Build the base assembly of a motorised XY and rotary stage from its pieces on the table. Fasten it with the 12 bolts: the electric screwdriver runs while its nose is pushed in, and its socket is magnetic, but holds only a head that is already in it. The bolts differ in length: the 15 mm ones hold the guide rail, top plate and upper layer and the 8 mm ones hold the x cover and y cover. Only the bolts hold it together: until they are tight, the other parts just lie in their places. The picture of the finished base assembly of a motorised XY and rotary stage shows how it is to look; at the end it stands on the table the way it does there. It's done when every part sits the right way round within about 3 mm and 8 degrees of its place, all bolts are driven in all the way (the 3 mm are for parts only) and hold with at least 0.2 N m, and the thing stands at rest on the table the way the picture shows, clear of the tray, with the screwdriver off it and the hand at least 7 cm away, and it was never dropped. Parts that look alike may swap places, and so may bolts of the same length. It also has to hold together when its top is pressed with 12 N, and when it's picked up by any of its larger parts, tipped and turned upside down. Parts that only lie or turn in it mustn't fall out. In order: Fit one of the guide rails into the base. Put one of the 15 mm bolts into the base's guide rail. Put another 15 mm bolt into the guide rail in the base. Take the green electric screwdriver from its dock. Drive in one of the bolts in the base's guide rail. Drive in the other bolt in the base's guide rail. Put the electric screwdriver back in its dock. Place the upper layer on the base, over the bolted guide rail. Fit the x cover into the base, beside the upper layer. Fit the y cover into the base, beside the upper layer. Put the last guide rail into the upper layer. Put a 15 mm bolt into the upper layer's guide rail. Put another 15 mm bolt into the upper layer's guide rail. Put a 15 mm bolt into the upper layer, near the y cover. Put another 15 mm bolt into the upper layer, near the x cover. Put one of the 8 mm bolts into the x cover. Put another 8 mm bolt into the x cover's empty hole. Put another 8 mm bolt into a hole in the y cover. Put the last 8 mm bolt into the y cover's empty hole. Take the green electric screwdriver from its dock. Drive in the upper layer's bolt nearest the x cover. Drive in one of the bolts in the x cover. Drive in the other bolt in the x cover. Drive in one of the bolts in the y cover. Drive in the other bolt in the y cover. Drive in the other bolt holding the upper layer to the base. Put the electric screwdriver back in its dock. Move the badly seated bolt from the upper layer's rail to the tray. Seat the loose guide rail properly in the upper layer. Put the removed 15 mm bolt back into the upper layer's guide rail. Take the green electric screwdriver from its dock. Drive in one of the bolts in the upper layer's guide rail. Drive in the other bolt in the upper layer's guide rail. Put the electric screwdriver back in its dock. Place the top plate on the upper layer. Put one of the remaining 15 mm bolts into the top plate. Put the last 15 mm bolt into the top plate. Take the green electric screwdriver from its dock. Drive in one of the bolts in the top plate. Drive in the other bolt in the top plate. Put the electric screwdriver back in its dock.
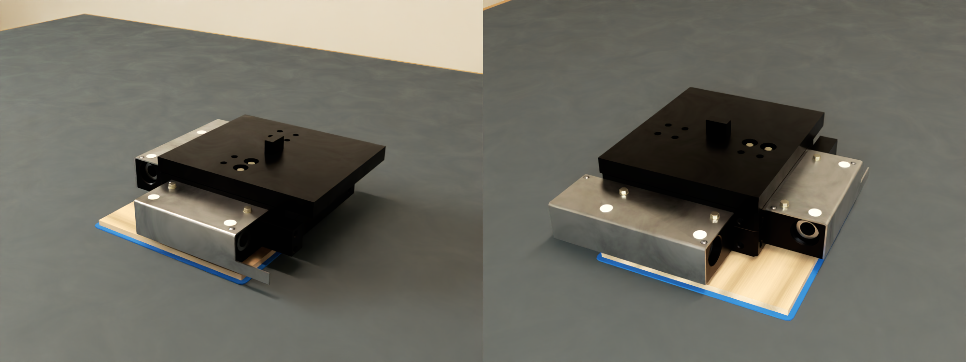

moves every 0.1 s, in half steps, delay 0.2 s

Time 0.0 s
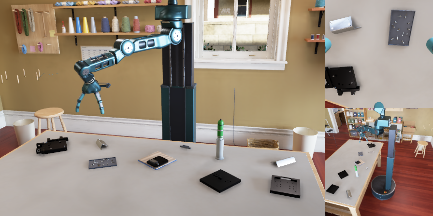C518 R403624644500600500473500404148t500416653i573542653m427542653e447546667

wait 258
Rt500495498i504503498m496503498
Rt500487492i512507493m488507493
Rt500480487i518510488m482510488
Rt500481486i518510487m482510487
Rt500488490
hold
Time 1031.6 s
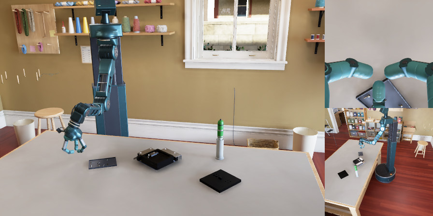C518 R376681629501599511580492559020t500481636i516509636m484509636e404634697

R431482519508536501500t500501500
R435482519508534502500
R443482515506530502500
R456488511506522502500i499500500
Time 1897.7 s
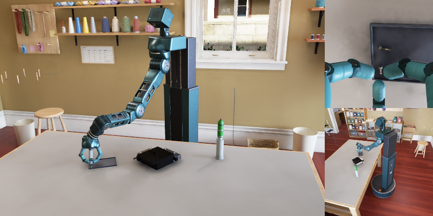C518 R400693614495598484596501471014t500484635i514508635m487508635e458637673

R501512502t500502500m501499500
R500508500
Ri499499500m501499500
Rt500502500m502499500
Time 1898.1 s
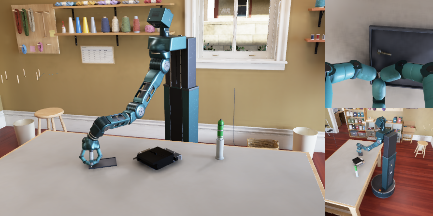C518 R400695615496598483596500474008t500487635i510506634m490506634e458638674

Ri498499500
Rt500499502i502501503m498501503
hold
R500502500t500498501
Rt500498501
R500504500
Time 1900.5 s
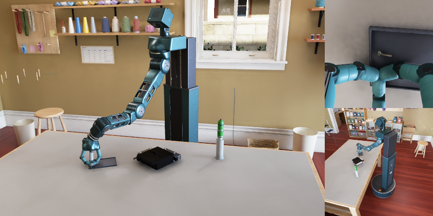C518 R400696615495598483596500474001t500491635i508505637m494504635e458638674

R502490499
R500490500
R501494502
hold
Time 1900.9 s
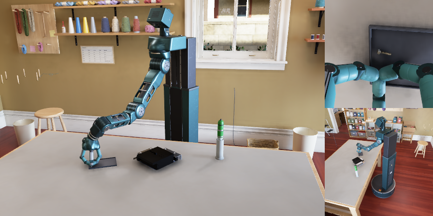C518 R400695614496598483596500474001t500491636i508505637m493504635e458638674

hold
hold
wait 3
R502496499501498502500
R508486501504494502500
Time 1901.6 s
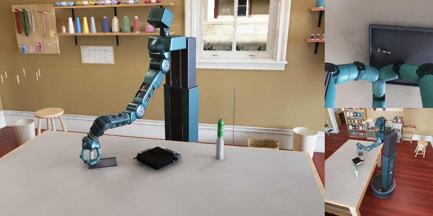C518 R400694615496598483596500474001t500491636i508505637m493504635e458638674

R518482503507488502500
R531486505512478505500
R541494504515470508500
R544498504518468508500
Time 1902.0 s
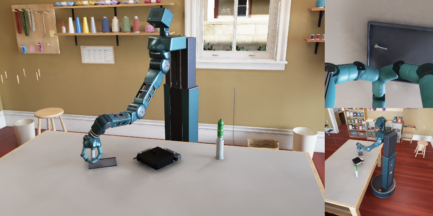C518 R403692615495599486598502479001t500491636i508505637m493504635e459639674

R544498504518468508500
R545496506518468508500
R546498505519466507500
R546496505519466507500
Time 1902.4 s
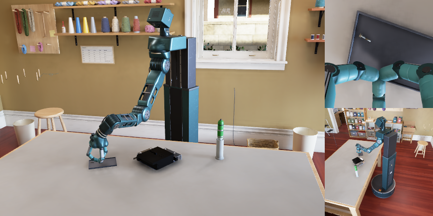C518 R411691616491600497600509503001t500491636i508505637m493504635e465643675

R546498505518466508500
R546498505518468508500t500503498i495498497m502498499
R544500504517470507500i495498497
R538502504515472505500i495498496
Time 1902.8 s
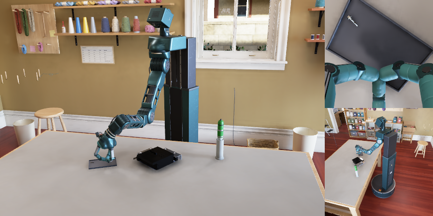C518 R421690618484599507595513528001t500491636i508505637m493504635e472648677

R531508502512478505500i495498496
R523518499507488502500i495499496m503498498
R513524497503494500500i496499496
R507520496i496499496m502498498
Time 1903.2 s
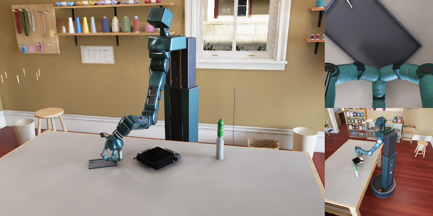C518 R428691618478597514588513545001t500491636i508504637m493504636e477651679

R504512499i496499497
R504508499i495498497m502498499
R503504497i495498497
R505500496i495498497
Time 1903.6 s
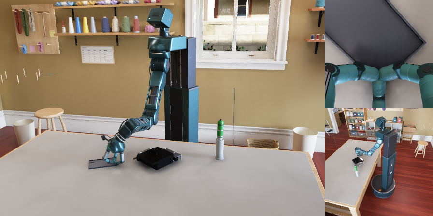C518 R429695618478597514587513547001t500491636i508505637m494504635e479651680

R505498496i495498496m501499500
R503496497i495498496m502498499
R503496497499500498500i495498496m502498500
R503496497495500494500i495498497m502498500
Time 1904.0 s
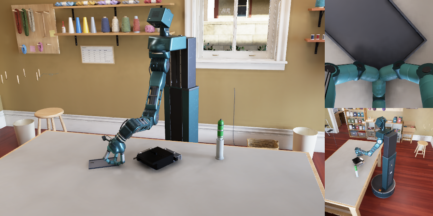C518 R430695617478597514587513547001t500491636i508505637m494504635e479651680

R503496497492500488500i495498496
R502496499493500485500i495498496m502498499
R503496497493500485500i495498496m502498499
R503498497490500485500i495498497m502498499
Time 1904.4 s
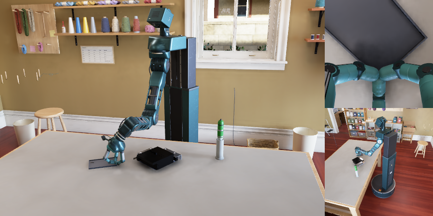C518 R431694617484598510588510546001t500491636i508505637m494504636e478651680

R504498499490500485500i495498496m502498498
R506500498490500485500i495498497m502498498
R506500498491500487500i495499497m502498498
R505500496495502491500i495499497m502498498
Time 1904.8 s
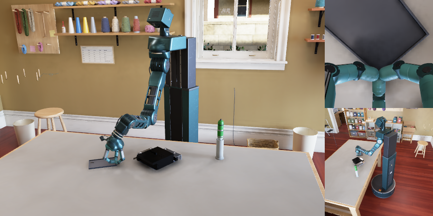C518 R432693616494600503589504546001t500491636i508505636m493504636e476652681

R503500497498500494500i496499498m502498498
Ri496499498m502498498
R500500500500500500500i496499498m503498497
Ri496499498
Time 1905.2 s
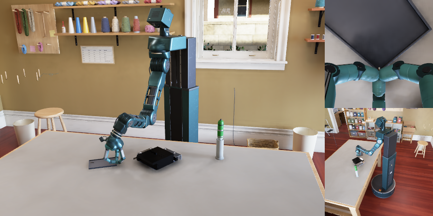C518 R433693615500600500589500546001t500491635i508504636m493504637e475652682

Ri496500498
Ri496500499m503497497
Ri497500499m503498497
Rt500502499i498501499m502498497
Rt500501500i498501500m502498498
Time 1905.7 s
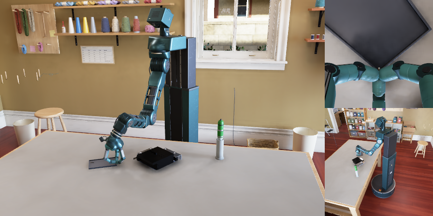C518 R433693615500600500589500546001t500491635i508504636m493504637e475652682

Ri499501500m501498498
Ri499500500
Ri499500500
Rt500501500i499500500m501499499
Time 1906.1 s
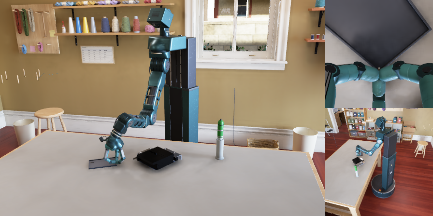C518 R433693615500600500589500546001t500491636i508504636m493504637e475652682

Rt500500499m500500499
Rt500499500i501500500m499500500
Rt500498500i501501500m499501500
Rt500499500
Rt500498500i502501500m498501500
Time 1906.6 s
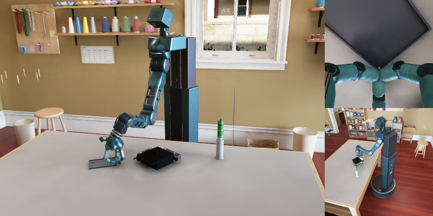C518 R433693615500600500589500546001t500491635i508505636m492505637e475652682

Rm498501500
hold
Rt500500501
Rt500500501
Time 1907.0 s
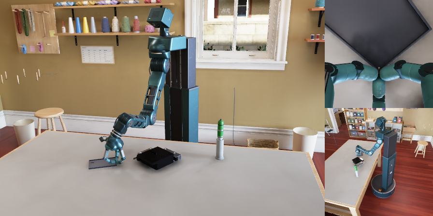C518 R433693615500600500589500546006t500489636i510506636m490506637e475652682

hold
hold
hold
R500504500
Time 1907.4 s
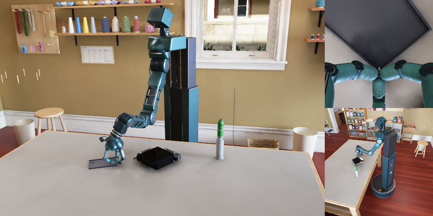C518 R433693615500600500589500546006t500489637i510506636m490506637e475652682

R500506500
hold
hold
R500500500
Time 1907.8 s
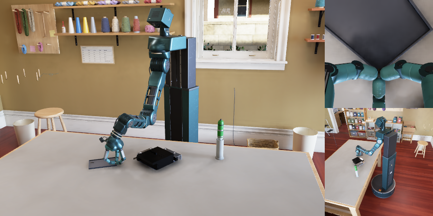C518 R433694615500600500589500546006t500489637i510506636m490506637e475652682

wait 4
Rt500503500i498499501m503498500
Rt500505500i496498501m505497500
Rt500505500i496498500
Rt500501499i498499498m502499498
Rt500502497i496497495m504498495
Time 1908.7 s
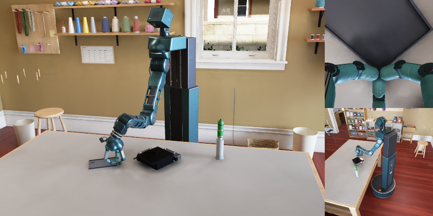C518 R433694615500600500589500546003t500491637i509505637m491505637e475652682

R500504500m504498495
Rt500504497i495497496m505497496
Rt500504498i495497497m505497497
hold
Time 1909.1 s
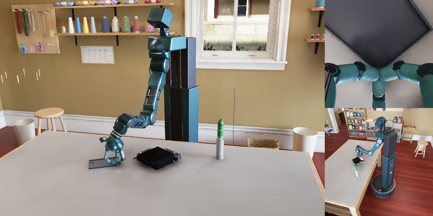C518 R433694615500600500589500546001t500492636i508505636m493504636e475652682

R500498500
R498496501
R498492501t500502499i496497498m504498498
R498488501
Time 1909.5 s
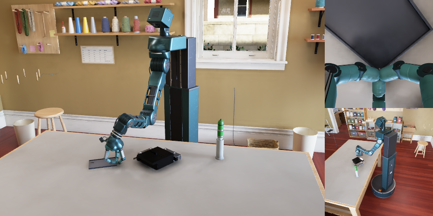C518 R433693615500600500589500546000t500493636i508505636m493504636e475652682

R497486503
R495488504
hold
Rm504497497
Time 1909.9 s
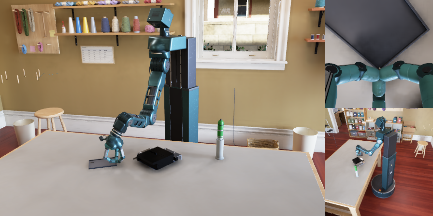C518 R433692616500600500589500546000t500493636i508505636m493504636e475652682

Ri495497497
hold
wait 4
R500492500
R503476500t500501499i496498497m504498497
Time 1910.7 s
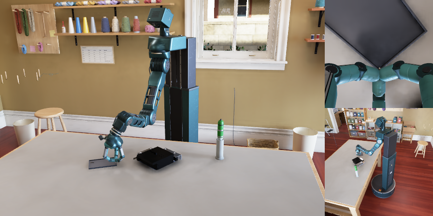C518 R432691616500600500589500546000t500493636i508504636m493504636e474651682

R515460502500498500500m503498498
R541450507500494500500i497498498
R566448514500490500500t500500499
R584456517500486500500t500499500
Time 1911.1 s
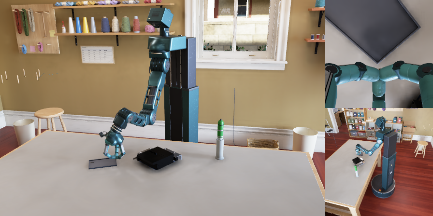C518 R434685616500600500589500547000t500493636i508505636m493504636e474651681

R594464519502484499500m502499498
R599472520502484499500t500501500i498499499m502499499
R601480518502484499500
R601488518502484499500
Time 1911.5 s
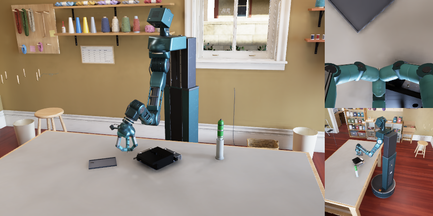C518 R452676620500600499583501555000t500492636i508504636m493504636e481654683

R598494518502484499500
R587502517502486499500
R567510513502490499500
R541522507502494499500
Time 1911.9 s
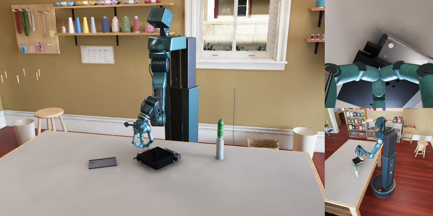C518 R472674624500600499577501564000t500492637i508505636m493504636e490657686

R518526503
hold
R501506502
R500500500
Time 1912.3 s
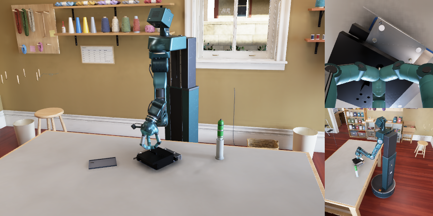C518 R479678625500600500574500567000t500492637i508505636m493504636e494659690

hold
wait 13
R501504502
hold
R502504499
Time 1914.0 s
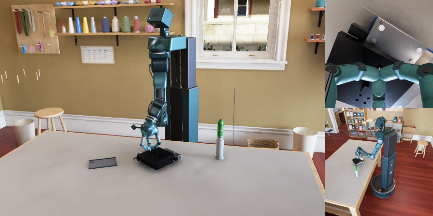C518 R479678625500600500574500567000t500492637i508505636m493504636e494659690

R502502499
hold
hold
hold
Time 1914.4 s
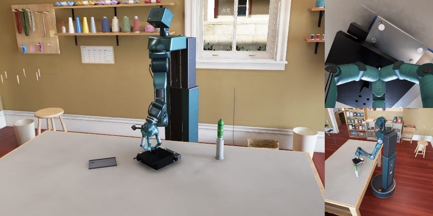C518 R480679625500600500574500567000t500492637i508505636m493504636e494659691

hold
hold
R500502500
R500504500
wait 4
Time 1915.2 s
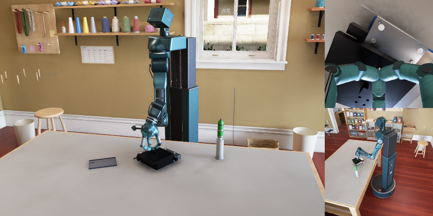C518 R480680625500600500574500567000t500492637i508505636m493504636e494659691

hold
hold
R498504501t500500499
R498506501
hold
Rt500501499
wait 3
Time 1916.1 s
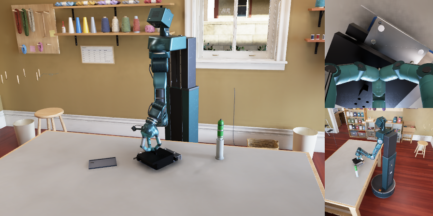C518 R480680625500600500574500567000t500492636i508505636m493504636e494659692

hold
R500502500
R500504500
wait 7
R500502500
hold
R500504500
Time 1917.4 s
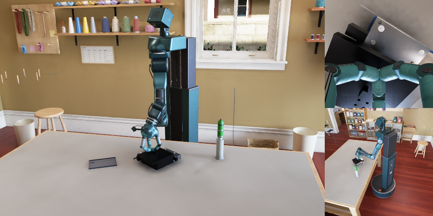C518 R480681625500600500574500567000t500492636i508505636m493504636e494659692

R500504500
hold
Ri499499499m501500499
Rt500501500i499500500m501500500
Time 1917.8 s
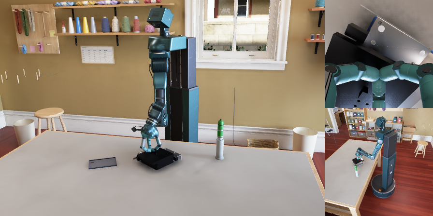C518 R480682625500600500574500567000t500492636i508505636m493504636e494660692

Rt500499500i501500500m499500500
Rt500498500i502501500m498501500
Rt500497500i502501500
Rm498501500
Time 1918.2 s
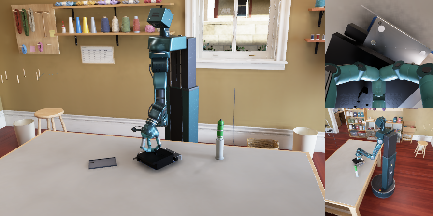C518 R480682625500600500574500567000t500492637i508505637m493504636e494660692

hold
Rm499501500
hold
R501500502
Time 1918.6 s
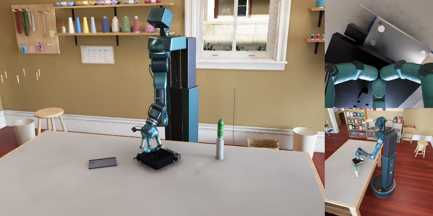C518 R480682625500600500574500567005t500489637i510506637m491505636e494660692

hold
R500500503
hold
hold
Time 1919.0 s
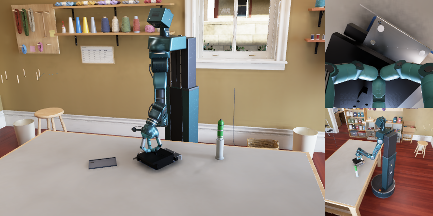C518 R480682625500600500574500567005t500489636i510506637m490506636e494660692

R499500498t500497500i502501500m498501500
hold
Rt500498500
hold
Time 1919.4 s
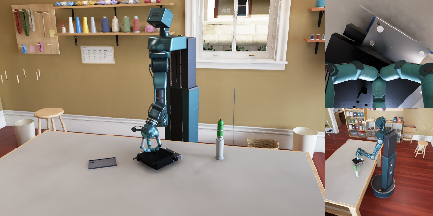C518 R480682625500600500574500567006t500488637i510506637m490506636e494660693

R500498500m499501500
R502496499
R502492499t500498500i502501500m498501500
R500488500
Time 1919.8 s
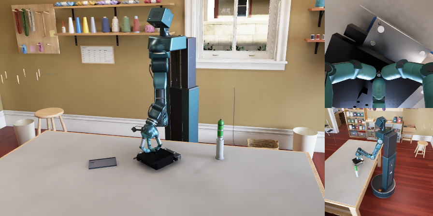C518 R480682625500600500574500567010t500486637i512507637m488507636e494660692

R498486501t500496500i504502500m497502500
R498486501
R500490500
hold
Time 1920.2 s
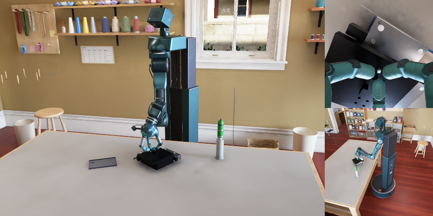C518 R480680625500600500574500567015t500484637i514508637m486508636e494659691

hold
hold
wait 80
R494494500500502500500
R484482500498504501500
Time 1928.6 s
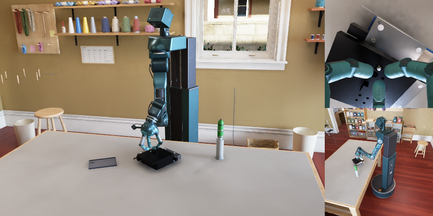C518 R480678625500600500574500567019t500482637i516509637m485509636e494659691

R463480500497512503500
R435490498498522504500
R412502500498528504500
R401504499497532505500
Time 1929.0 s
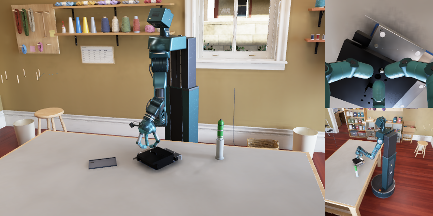C518 R475675625499600499578501562019t500482637i516509637m485509636e493658689

R401504499495532507500
R401506499495534507500
R400508497495534507500
R398510496495534507500
